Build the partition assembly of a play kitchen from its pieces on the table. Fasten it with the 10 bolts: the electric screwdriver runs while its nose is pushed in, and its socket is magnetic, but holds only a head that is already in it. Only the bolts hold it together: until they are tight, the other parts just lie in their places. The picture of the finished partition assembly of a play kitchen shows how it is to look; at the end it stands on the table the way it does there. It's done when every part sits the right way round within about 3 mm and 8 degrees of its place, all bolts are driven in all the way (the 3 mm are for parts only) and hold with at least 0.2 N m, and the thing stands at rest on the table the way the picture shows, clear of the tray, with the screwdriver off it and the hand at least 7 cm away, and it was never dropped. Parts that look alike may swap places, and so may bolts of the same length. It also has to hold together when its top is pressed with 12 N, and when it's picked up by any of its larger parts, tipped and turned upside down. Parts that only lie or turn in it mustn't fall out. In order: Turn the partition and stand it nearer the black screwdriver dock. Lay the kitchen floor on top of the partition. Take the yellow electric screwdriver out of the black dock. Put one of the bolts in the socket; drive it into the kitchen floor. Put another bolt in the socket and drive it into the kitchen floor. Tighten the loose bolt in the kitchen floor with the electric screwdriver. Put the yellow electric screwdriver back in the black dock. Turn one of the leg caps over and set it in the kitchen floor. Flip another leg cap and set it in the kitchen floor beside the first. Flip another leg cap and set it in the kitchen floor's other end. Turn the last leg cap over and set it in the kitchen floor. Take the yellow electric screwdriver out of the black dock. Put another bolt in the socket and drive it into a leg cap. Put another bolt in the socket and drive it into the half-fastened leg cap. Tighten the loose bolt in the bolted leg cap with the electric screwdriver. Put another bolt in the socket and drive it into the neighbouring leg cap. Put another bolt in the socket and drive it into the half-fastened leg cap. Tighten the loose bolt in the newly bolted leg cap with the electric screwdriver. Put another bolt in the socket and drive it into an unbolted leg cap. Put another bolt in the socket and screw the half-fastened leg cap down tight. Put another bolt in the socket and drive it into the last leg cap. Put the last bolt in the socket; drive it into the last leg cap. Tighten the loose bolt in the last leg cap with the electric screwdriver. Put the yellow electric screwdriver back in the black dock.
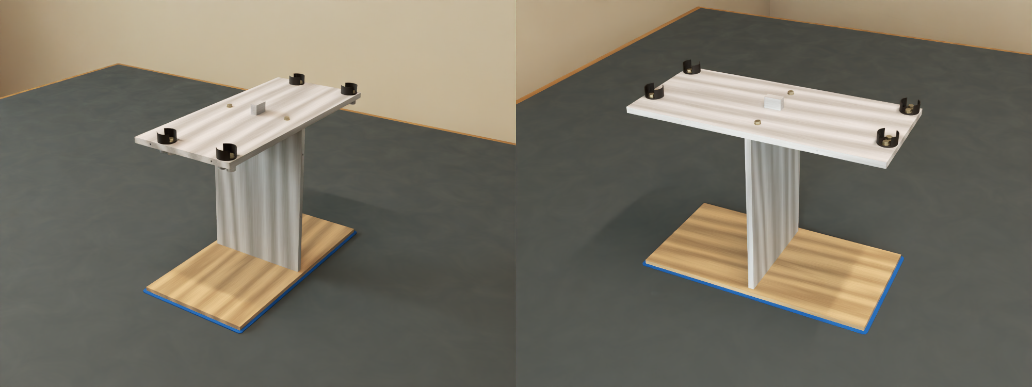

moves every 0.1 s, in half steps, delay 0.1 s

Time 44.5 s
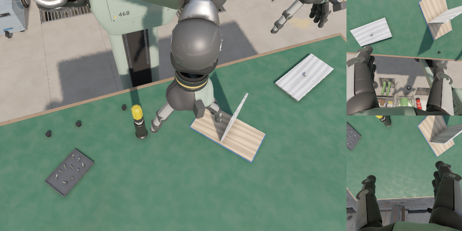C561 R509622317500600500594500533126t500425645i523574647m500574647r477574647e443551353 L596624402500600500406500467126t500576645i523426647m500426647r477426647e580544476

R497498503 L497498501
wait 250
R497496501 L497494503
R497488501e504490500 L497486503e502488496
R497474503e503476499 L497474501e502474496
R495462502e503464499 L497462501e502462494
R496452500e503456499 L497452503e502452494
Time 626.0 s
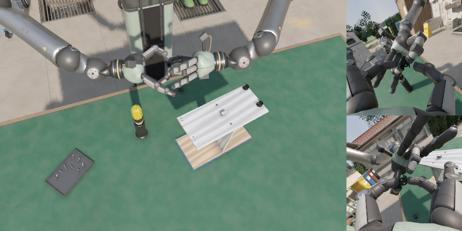C561 R499647376600501508507547412015t500480629i523588640m500513630r477582643e366618411 L497647377401505489493548587035t500527629i523398629m500475631r477397629e600631454

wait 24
Lt500495500m500504500
Lt500491500m500507500
Lt500489500m500510500
Lt500499500m500502499r500501501
Lt500499499i500505504m500504498r500504503
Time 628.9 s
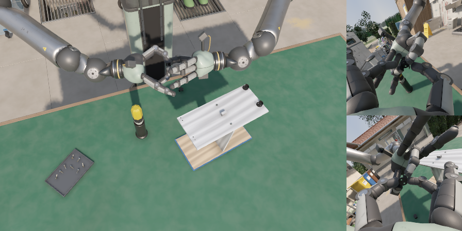C561 R499647376600501508507547412015t500480629i523588640m500513630r477582643e366618411 L496646377401505489493548587023t500521629i523398629m500480631r477397629e599631454

Lt500500498i500506505r500506505
Lt500498498i500506505m500504498r500506505
Lt500497499i500506505m500503499r500506505
Li500506505m500503499r500506505
Li500507505r500507505
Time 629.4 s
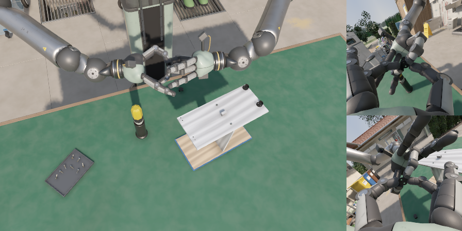C561 R499647376600501508507547412015t500480629i523588640m500513630r477582643e366618411 L496646377401505489493548587018t500520628i523404634m500484629r477404634e599631454

Lt500497499i500507504m500503499r500505503
Lr500502501
Li500505503r500503502
Lt500497499i500505503m500504499r500504503
Li500505503
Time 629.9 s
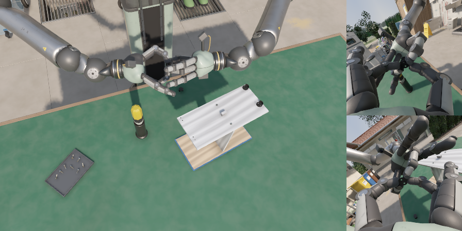C561 R499647376600501508507547412015t500480629i523588640m500513630r477582643e366618411 L496646377401505489493548587017t500519628i523413640m500484629r477410639e599631454

Lr500501501
Lt500497499r500498499
Lr500497498
Lr500497498
Rt500502499m500496498
Rt500501500m500499500
Rt500499500m500501500
Lr500499499
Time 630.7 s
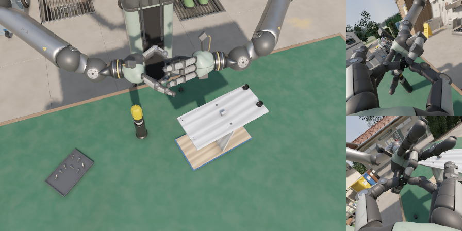C561 R499647376600501508507547412016t500480629i523588640m500513631r477582643e366618411 L496647377401505489493548587016t500518628i523418643m500485630r477410639e599631454

Rt500498500m500501500
Lt500497499
Rt500496500m500503500
Rt500492501i500505496m500509499r500507496
Rt500494500i500509493m500508499r500512492
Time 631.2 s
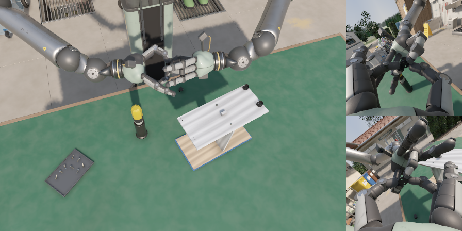C561 R499647376600501508507547412021t500477629i523588640m500516631r477583643e366618411 L496646377401505489493548587016t500518628i523418643m500484630r477413641e599631454

Rt500498500i500510493m500506500r500513491
Rt500501500i500510492r500511492 Lm500505498
Rt500502500
Ri500503497r500504497
Ri500502498r500503498
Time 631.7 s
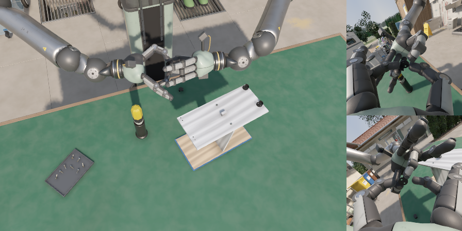C561 R499647376600501508507547412031t500474629i523599633m500523630r477597633e366618411 L496646377401505489493548587016t500518628i523418643m500485630r477413641e599631454

Rr500503498
Rt500501500
R499498502i500505496r500503498
R495498502
R488498501i500503497r500501499
R478498501i500503497
R467500501i500503497
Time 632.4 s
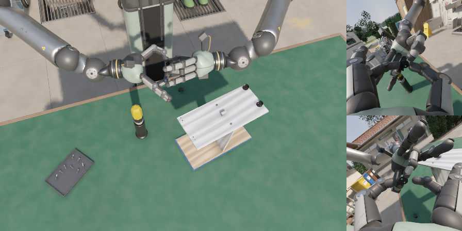C561 R498647376600500508507547412030t500475629i523600631m500523631r477603629e366617411 L496646377401505489493548587016t500518628i523418643m500485630r477413641e599631454

R458500501i500504496
R453498497e475460498
R455498498
R463500499
R480498502
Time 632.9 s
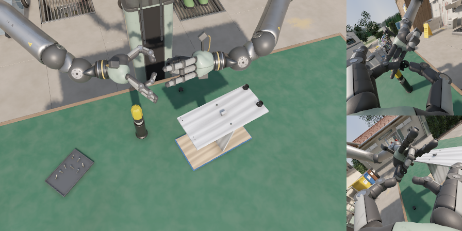C561 R486647375600501508507547412030t500475629i523599633m500523631r477603629e358606412 L496646377401505489493548587016t500518628i523418643m500485630r477413641e599632454

R495498502
hold
hold
hold
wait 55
R497498503 L501500498497502497500
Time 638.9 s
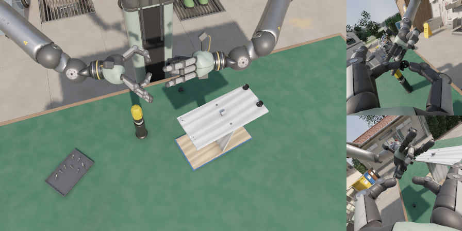C561 R484647375600500508507547412030t500475629i523599633m500523631r477603629e358605412 L496646377401505489493548587016t500518628i523418643m500485630r477413641e599632454

R494498504 L504502491494504493500
R494500504497498503500 L507506479491508485500
R495504507490496507500 L510510467486514477500
R501512513481494514500 L512512457481518468500
R509524524471490522500 L513514449479522463500
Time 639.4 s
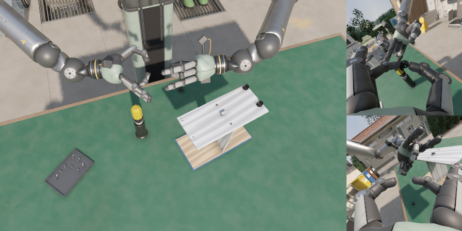C561 R483647376600503509507544411030t500475629i523599633m500523631r477603629e357603411 L498648372401515495504555584016t500518628i523418643m500485630r477413641e600627445

R519534530461486529500 L515514445476524459500
R530544535453482532500 L515512445477524457500
R536552538452482536500 L516512448479524458500
R536558538451482537500 L520512450479524458500
R534564537450480539500i500504496 L520512450477524457500
